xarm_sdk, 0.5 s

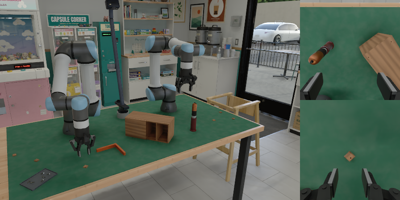R 547 -474 96, 0 0 -100, 0 -100 0, 40. L 517 220 326, 0 -1 -100, 0 -100 1, 85. Camera 1676 -737 758, -81 48 -32, 51 86 0
right.set_servo_cartesian([546.6, -474.3, 95.7, 179.8, 0.0, 0.1])
right.set_gripper_position(402)
left.set_servo_cartesian([517.2, 220.1, 325.8, 179.6, -0.1, 0.0])
left.set_gripper_position(850)

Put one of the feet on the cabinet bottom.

right.set_servo_cartesian([547.3, -473.7, 78.8, 179.8, 0.0, -13.5])
right.set_gripper_position(342)
